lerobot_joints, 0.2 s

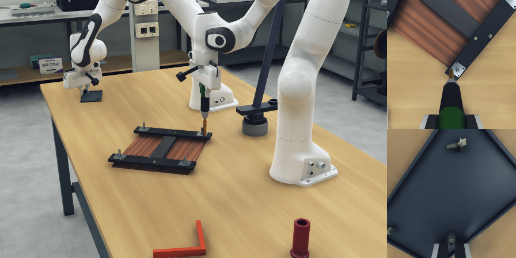R joints -20 40 -16 114 22 29 12, 531 -723 21, 0 0 -100, 90 44 0, 7. L joints 37 -18 31 158 12 38 57, 220 12 200, 3 0 -100, 0 -100 0, 30. Camera 908 1616 789, -34 -86 -39, -93 38 -1
{"right_j1.pos": -20.1, "right_j2.pos": 39.8, "right_j3.pos": -16.4, "right_j4.pos": 114.2, "right_j5.pos": 22.2, "right_j6.pos": 29.2, "right_j7.pos": 11.6, "right_grip.pos": 9, "left_j1.pos": 36.9, "left_j2.pos": -18.2, "left_j3.pos": 31.1, "left_j4.pos": 158.1, "left_j5.pos": 12.4, "left_j6.pos": 37.6, "left_j7.pos": 57.0, "left_grip.pos": 37}

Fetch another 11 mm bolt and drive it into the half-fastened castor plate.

{"right_j1.pos": -19.8, "right_j2.pos": 39.5, "right_j3.pos": -16.4, "right_j4.pos": 114.8, "right_j5.pos": 22.2, "right_j6.pos": 28.8, "right_j7.pos": 11.7, "right_grip.pos": 11, "left_j1.pos": 36.9, "left_j2.pos": -17.8, "left_j3.pos": 31.3, "left_j4.pos": 158.6, "left_j5.pos": 12.2, "left_j6.pos": 36.6, "left_j7.pos": 57.2, "left_grip.pos": 0}
